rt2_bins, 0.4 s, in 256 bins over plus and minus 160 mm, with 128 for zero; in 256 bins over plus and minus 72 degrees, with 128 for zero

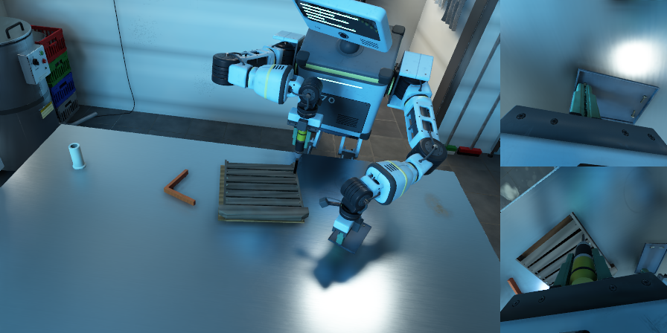R 394 -65 186, 0 0 -100, 0 100 0, 32. L 622 161 15, 0 0 -100, -97 25 0, 2. Base. Camera 1493 109 937, -74 -24 -63, -36 93 7

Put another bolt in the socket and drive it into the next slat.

0 124 127 127 128 128 128 221 128 128 128 128 128 128 249 128 128 128
